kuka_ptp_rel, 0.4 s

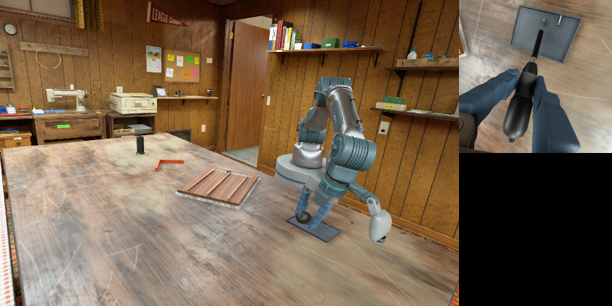R joints -38 54 60 -11 82 40, 568 362 832, -10 -33 -94, -5 95 -32, 30. Torso joints 54. Base. Camera 1193 682 1213, -64 -71 -28, -75 66 7

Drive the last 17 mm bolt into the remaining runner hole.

PTP_REL {A1 0.09, A2 -3.08, A3 3.83, A4 4.12, A5 -4.59, A6 2.04}
GRIP(21.4)
